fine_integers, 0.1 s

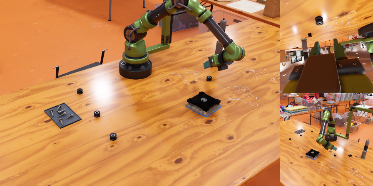R 294 229 99, -74 22 -63, -28 -96 0, 43. Camera 1199 -852 815, -68 50 -54, 59 81 1
29406,22916,9868,-27012,3926,12853,4310

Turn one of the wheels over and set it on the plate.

29079,24010,6051,-26122,4139,13858,4610
